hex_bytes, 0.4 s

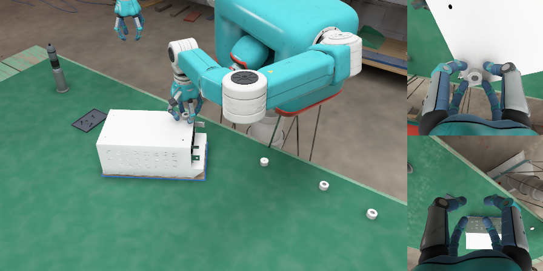R -249 579 1191, 0 100 0, 71 0 -71, 46, tips 0 -29 123, 29 0 123, 0 30 123, -29 0 123. L -54 703 900, 0 100 0, -90 0 -43, 42, tips 0 28 123, 27 0 123, 0 -28 123, -27 0 123. Base. Camera 848, 0 66 75, 100 0 0

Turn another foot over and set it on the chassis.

8007F5824800800800A2D8008008008008008008008008008008008007FB8027E5800800800AB1800800800800800800800800800800800800800800800
